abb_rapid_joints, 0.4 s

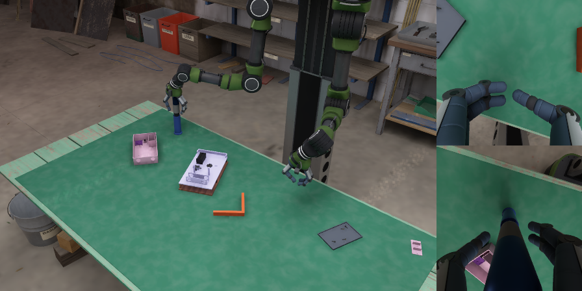R joints 52 -2 104 -13 -65 -162, 323 -573 148, -3 1 -100, -35 94 2, 63, tips 0 -41 145, 12 39 147, -12 40 147. L joints 20 -10 109 41 -96 96, 404 259 133, 0 -1 -100, 34 -94 1, 8, tips 0 13 130, 12 -12 131, -12 -12 131. Torso joints 735. Base. Camera 1633 965 1231, -61 -57 -55, -68 73 -1
T_ROB_R: MoveAbsJ [52.2,-2.4,104.0,-13.0,-65.1,-161.5], vmax, fine, tool0;
T_ROB_R: g_MoveTo 63.2;
T_ROB_R: Set_thumb [0.0,-40.8,145.4];
T_ROB_R: Set_index [11.5,39.4,146.8];
T_ROB_R: Set_middle [-11.5,39.6,146.7];
T_ROB_L: MoveAbsJ [19.7,-9.9,108.7,40.7,-96.4,95.8], vmax, fine, tool0;
T_ROB_L: g_MoveTo 8.3;
T_ROB_L: Set_thumb [0.0,13.5,129.7];
T_ROB_L: Set_index [11.5,-12.3,130.8];
T_ROB_L: Set_middle [-11.5,-11.7,130.7];
Set_torso [735.1];
Set_base [0.0,0.0,0.0];

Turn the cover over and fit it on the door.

T_ROB_R: MoveAbsJ [52.2,-1.9,107.4,-12.6,-68.8,-162.4], vmax, fine, tool0;
T_ROB_R: g_MoveTo 65.7;
T_ROB_R: Set_thumb [0.0,-41.1,145.4];
T_ROB_R: Set_index [11.5,40.2,146.7];
T_ROB_R: Set_middle [-11.5,40.7,146.7];
T_ROB_L: Set_thumb [0.0,13.3,129.7];
T_ROB_L: Set_index [11.5,-12.8,131.0];
T_ROB_L: Set_middle [-11.5,-11.3,130.6];
Set_base [0.1,-0.1,0.0];
